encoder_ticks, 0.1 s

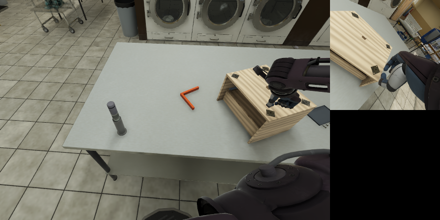R joints 28 109 -55 116 60 -77 123, 274 -542 258, 0 0 -100, -15 -99 0, 2, tips 15 29 90, 15 50 92, 6 37 62, -8 34 55, -18 33 50. Torso joints 733. Base. Head -26 51. Camera 119 -34 688, 56 -27 -78, -43 -90 0
2369,3292,1425,3366,2736,1167,3446,2,15,29,90,15,50,92,6,37,62,-8,34,55,-18,33,50,733,0,0,2048,1755,2633

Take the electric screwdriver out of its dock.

2369,3293,1423,3363,2737,1171,3443,2,15,29,90,15,50,92,6,37,62,-8,34,55,-18,33,49,733,5,18,2049,1756,2633
